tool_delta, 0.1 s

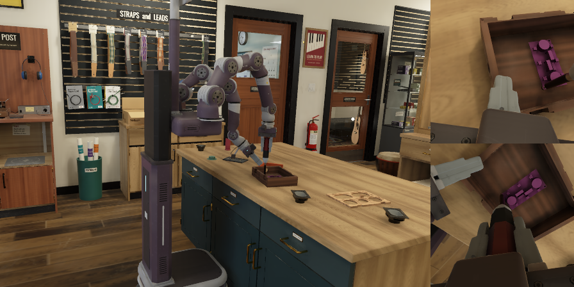R 291 383 1840, 0 100 0, 98 0 -21, 31. L 271 480 1924, 70 71 -8, -11 0 -99, 0. Base. Camera 554, 1 19 98, 100 -3 0

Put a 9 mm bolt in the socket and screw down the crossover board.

R498500500500500500469 L497500504
